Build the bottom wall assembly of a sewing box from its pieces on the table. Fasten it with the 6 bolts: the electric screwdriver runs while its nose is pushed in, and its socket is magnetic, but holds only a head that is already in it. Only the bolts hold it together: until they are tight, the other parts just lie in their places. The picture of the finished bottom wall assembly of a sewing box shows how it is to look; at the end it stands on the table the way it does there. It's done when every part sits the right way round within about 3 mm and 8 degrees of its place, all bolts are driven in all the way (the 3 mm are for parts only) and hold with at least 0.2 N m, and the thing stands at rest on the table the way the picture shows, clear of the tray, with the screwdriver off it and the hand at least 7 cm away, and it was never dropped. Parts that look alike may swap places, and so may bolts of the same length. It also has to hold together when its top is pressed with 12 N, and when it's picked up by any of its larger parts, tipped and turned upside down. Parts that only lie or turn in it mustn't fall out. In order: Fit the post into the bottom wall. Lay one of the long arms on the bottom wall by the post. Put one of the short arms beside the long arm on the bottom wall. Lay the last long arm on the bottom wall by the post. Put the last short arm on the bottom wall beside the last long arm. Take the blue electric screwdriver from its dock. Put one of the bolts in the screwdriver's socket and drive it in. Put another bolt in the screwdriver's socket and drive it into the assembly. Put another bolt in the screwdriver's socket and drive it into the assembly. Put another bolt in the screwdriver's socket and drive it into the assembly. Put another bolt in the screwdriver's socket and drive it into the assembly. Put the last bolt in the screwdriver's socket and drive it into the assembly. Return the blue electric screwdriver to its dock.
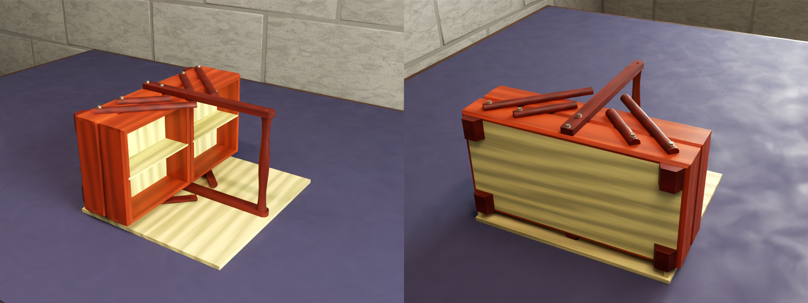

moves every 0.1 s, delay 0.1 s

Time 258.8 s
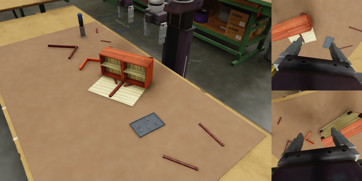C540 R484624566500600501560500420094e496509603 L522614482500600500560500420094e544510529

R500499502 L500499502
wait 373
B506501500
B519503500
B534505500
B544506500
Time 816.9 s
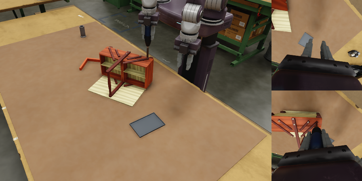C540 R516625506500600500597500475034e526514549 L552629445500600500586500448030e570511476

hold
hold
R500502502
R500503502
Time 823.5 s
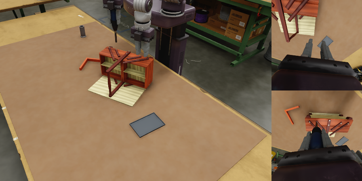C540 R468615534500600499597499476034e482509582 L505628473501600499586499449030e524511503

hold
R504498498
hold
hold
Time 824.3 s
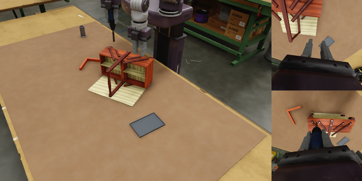C540 R467615534500600500597500476034e480509582 L504629473500600500586500449030e522511503

hold
hold
hold
hold
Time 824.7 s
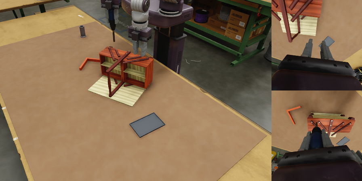C540 R468615534500600500597500476034e480509582 L505629473500600500586500449030e522511503

R496499506500502500500
R491500512500504500500
R481502520500508500500
R471503529500513500500
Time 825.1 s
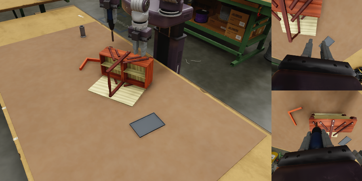C540 R464616538500600500595500470034e478509584 L505629473500600500586500449030e522511503

R464503534500517500500
R461504538500518501500
R460504539501519501500
R461504538501520501500
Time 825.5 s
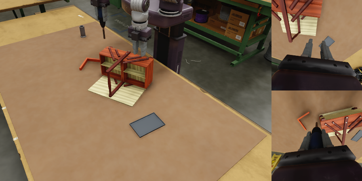C540 R449618551501600499586499449034e473508589 L504629473500600500586500449030e522511503

R461504538501520501500
R461504540501520501500
R463503541501521501500
R466502541501521501500
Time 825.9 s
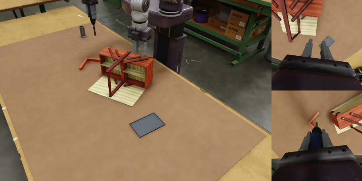C540 R433620567501600499567499426034e465508595 L504629473500600500586500449030e522511503

R470503544501520501500
R474504547501520501500
R478504550501520501500
R480504550501521501500
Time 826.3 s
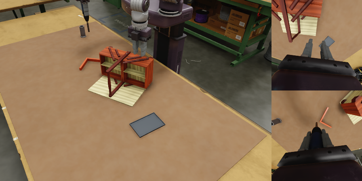C540 R420622585500600499542499409034e458509602 L504629473500600500586500449030e522511503

R481504550501521501500
R482504550501520501500
R482503551501519500500
R482503552501519500500
